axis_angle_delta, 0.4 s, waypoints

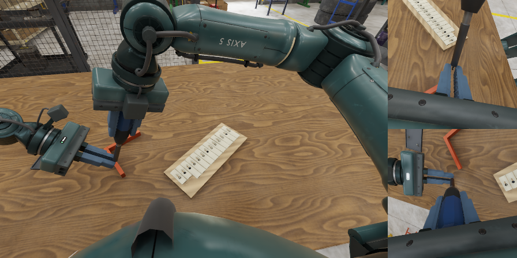R 369 89 230, 6 42 -91, 26 -88 -39, 28. L 379 153 116, -12 -79 -60, -99 15 0, 7. Base. Camera 109 -13 479, 68 -12 -72, -17 -99 0

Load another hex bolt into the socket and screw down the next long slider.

right position: 0.3 -0.9 0.3; rotation: -0.98 0.20 0.00 1.0; gripper: 0.0
left position: 0.5 2.0 0.5; rotation: -0.99 -0.11 -0.10 0.2; gripper: 0.9
base: 0.0 0.0 0.0
